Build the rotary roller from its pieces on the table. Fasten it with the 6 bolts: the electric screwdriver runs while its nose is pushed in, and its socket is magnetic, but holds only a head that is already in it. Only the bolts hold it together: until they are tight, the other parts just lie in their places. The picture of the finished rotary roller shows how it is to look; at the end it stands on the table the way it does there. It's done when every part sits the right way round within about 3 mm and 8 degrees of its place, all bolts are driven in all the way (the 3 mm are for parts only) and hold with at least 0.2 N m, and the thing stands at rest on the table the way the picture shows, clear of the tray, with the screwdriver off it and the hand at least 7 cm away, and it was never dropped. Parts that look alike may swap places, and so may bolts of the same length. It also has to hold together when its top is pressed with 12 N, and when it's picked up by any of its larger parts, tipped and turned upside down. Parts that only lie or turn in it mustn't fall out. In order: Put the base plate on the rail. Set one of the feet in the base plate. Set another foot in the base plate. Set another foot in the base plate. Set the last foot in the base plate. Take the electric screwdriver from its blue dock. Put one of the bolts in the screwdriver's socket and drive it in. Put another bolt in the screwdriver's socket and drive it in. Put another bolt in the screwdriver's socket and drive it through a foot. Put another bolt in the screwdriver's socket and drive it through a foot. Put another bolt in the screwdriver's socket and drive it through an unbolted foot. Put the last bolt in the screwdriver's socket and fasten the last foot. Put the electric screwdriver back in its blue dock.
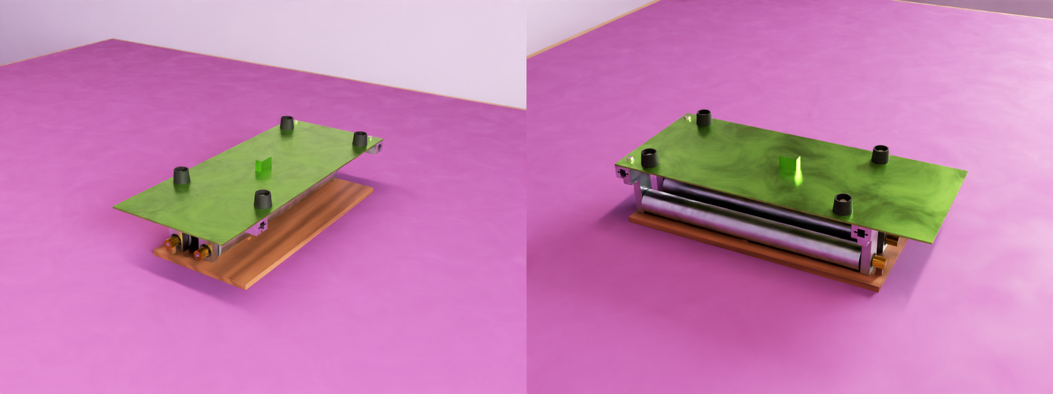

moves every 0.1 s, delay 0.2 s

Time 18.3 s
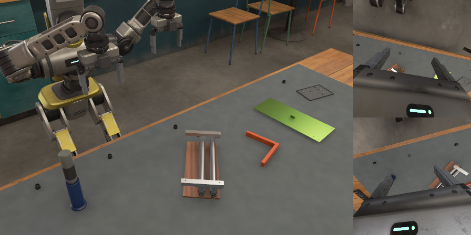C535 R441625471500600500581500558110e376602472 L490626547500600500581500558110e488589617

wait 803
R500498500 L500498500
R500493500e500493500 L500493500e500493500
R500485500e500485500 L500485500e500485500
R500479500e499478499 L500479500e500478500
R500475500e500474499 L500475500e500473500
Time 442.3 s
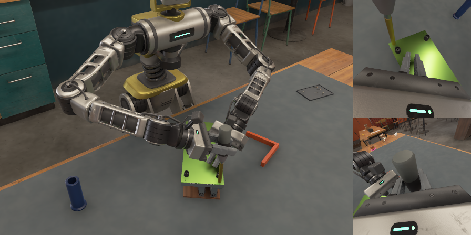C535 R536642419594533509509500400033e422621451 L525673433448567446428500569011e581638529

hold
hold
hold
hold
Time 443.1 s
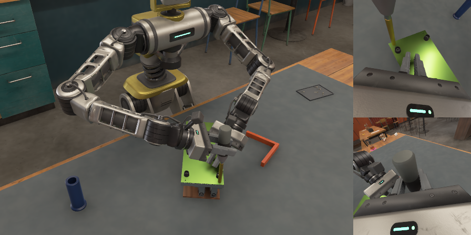C535 R536643419594533509509500400033e422621451 L525673433448567446428500569011e581638529

hold
hold
R500506501
hold
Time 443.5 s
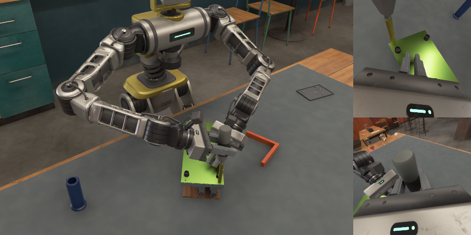C535 R536643419594533509509500400033e422621451 L525673433448567446428500569011e581638529

hold
R500505500
hold
R500506500
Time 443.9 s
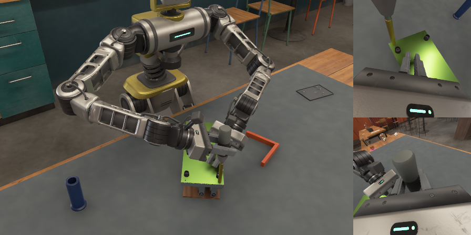C535 R536643419594533508509500400033e422621451 L525673433448567446428500569011e581638529

hold
hold
hold
hold
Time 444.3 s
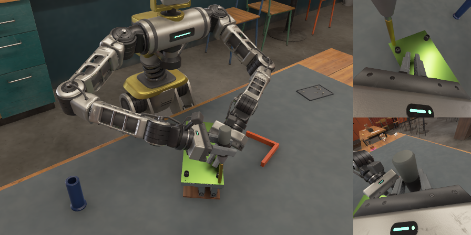C535 R536643419594533508509500400033e422621451 L525673433448567446428500569011e581638529

hold
hold
hold
R500506500
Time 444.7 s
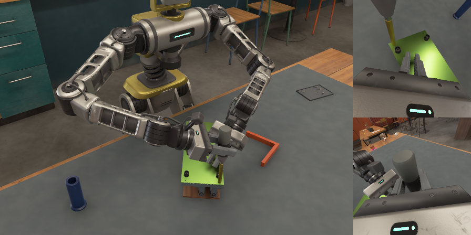C535 R536643419594533509509500400033e422621451 L525673433448567446428500569011e581638529

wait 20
L500503500
L500506500
L500507500
L500506500
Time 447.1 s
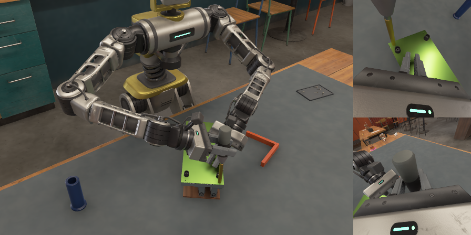C535 R536643419594533509509500400033e422621451 L525674433448567446428500569011e581638529

L500505499
L501506500
hold
hold
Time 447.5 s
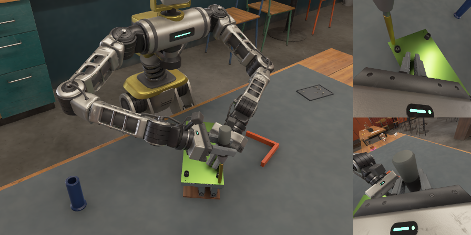C535 R536643419594533508509500400033e422621451 L525675433448566446428500569011e580639530

hold
hold
hold
hold
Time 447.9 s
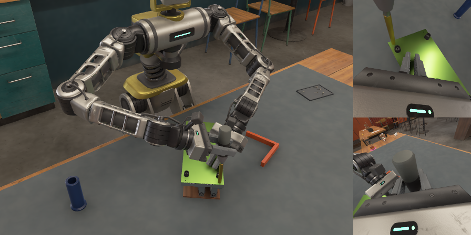C535 R536643419594533508509500400033e422622451 L525675433448566446428500569011e580639530

hold
hold
hold
hold
L500505500
hold
hold
L501505500
hold
hold
hold
L501504500
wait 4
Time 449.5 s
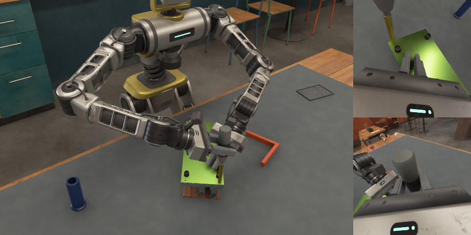C535 R536643419594533508509500400033e422622451 L525675433448566446428500569011e580639530

hold
hold
hold
hold
hold
hold
hold
hold
hold
L500503500
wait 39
R500506500
L501504500
hold
hold
R500507500
hold
hold
hold
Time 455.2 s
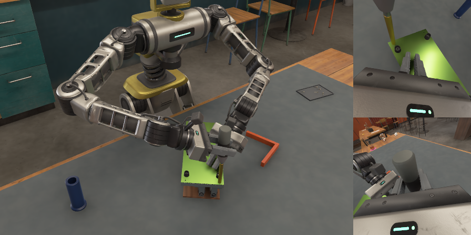C535 R536643419594533508509500400033e422622451 L525675433448566446428500569011e580639530

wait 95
R500505500
R500504500
R500501500
R500497500
R500491500
R500483500 L500504501
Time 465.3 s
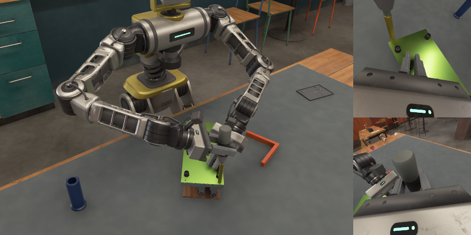C535 R536643419594533508509500400033e422621451 L525675433448566446428500569011e580639530

R499474501 L500501502
R500473500 L500496502
R500474499 L502487502
R500476500 L504479504501499500500
